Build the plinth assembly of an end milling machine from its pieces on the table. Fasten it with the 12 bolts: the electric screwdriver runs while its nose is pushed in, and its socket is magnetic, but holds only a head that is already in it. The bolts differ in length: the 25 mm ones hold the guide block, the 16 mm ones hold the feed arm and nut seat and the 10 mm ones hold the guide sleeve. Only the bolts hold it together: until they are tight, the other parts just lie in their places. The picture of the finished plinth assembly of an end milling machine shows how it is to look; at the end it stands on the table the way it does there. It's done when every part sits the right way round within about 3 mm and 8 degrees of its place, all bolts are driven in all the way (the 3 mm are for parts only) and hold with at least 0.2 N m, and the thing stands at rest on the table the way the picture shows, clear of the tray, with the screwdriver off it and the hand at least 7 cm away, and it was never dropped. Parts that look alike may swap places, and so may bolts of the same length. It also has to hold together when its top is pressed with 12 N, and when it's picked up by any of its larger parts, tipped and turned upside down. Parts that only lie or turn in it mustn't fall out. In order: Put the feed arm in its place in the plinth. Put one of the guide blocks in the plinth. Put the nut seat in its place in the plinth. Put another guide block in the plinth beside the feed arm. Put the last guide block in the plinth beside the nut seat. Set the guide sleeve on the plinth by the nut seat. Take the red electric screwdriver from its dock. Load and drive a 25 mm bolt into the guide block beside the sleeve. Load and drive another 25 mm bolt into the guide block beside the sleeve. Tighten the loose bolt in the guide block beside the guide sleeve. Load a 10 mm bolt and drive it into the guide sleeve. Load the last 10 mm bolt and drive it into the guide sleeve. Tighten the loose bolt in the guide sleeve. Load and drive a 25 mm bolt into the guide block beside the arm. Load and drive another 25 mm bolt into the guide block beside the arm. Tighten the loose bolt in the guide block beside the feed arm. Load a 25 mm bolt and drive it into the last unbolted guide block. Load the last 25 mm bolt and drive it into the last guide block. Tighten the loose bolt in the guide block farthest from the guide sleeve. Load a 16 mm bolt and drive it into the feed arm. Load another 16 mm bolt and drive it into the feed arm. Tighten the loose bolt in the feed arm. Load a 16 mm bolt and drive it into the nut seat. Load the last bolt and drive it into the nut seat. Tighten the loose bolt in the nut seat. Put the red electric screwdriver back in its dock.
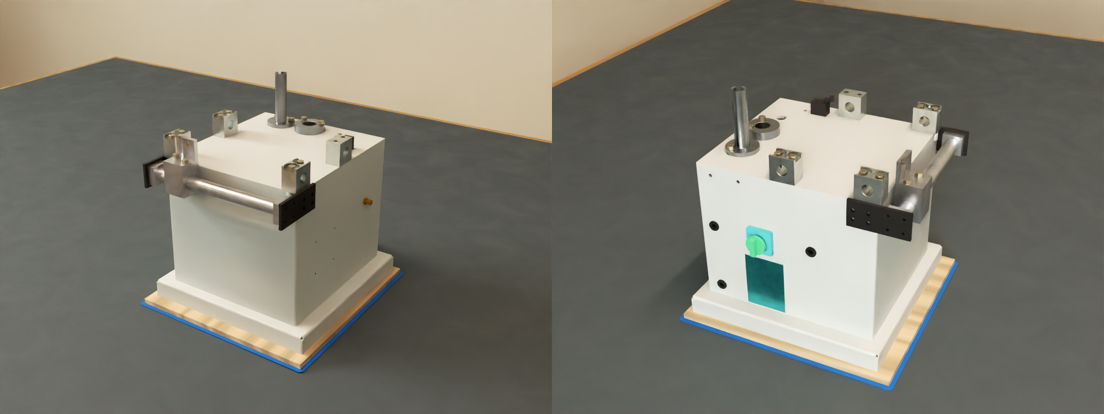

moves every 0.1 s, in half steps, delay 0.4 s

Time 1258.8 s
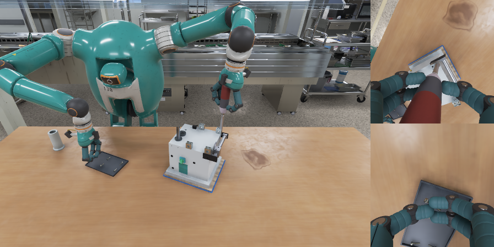C533 R405647410500600500504500600000t500494628i512504629m488504630e336564426 L534588412492599512553515417021t500520629i512483630m488479629e550522478

hold
hold
hold
hold
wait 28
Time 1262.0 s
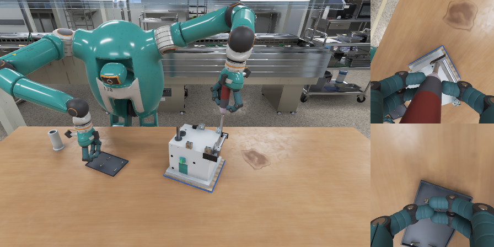C533 R405647410500600500504500600000t500494628i512504629m488504630e336564426 L534588412492599512553515417021t500520629i512483630m488479629e550522478

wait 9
Li500511494
L501502502
L501498502
L501494502
L500486500
R500498500 L497476499
L498470501
L498476501
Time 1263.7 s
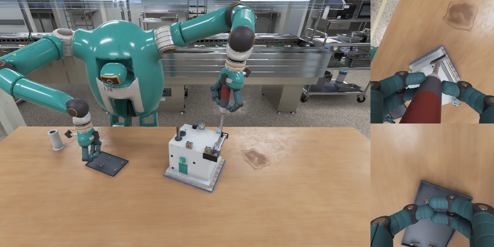C533 R405648410500600500504500600000t500494628i512504629m488504630e336564426 L534588412492599512553515417021t500520629i512483630m488479629e550522478

R500502500 L500482500
L499490498
hold
L500498500m500510495
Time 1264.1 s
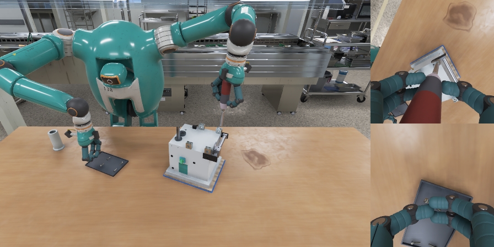C533 R405647410500600500504500600000t500494628i512504629m488504630e336563426 L534583412491599512553515417021t500520629i512483630m488479629e550521479

hold
hold
hold
hold
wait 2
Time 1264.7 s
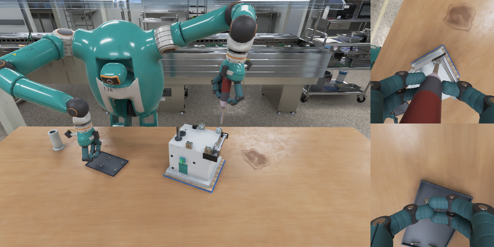C533 R405647410500600500504500600000t500494628i512504629m488504630e336563426 L534582412491599512553515417021t500520629i512483630m488479629e550521478

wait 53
Li500512493
hold
hold
hold
hold
hold
hold
hold
hold
hold
hold
hold
hold
hold
hold
R500500500500498500500 L498498501
R506496498499490496500 L488494496
R514490493499480488500 L472490490
R530482487500462476500 L446484481
R544476483501446466500 L423478472
R552472480497436459500 L410476466
R554472476492432455500 L407478466e461470449
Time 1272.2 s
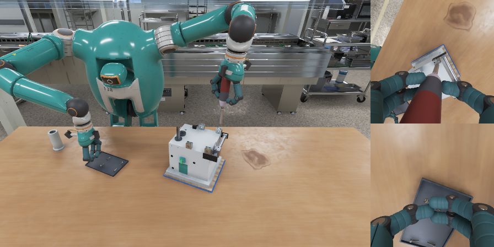C533 R406647410502600500499500600000t500494628i512504629m488504630e336563426 L533581411491599512554515417021t500520629i512483630m488479629e550521478

R554472476485432452500 L407480466t500488493
R555470478479434451500 L406482464
R554474480475436452500 L405492465
R556472479470440448500 L405494465
